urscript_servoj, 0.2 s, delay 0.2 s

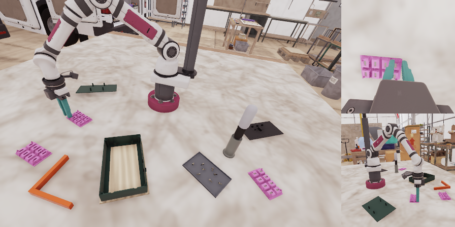R joints 54 50 90 -12 47 -48, 266 -366 784, 0 0 -100, -32 -95 0, 16. Camera 697 155 1258, -78 -12 -62, -23 97 10
servoj([0.9431, 0.8701, 1.5658, -0.2139, 0.8226, -0.8330])
rq_move(204)

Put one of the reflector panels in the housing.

rq_move(255)
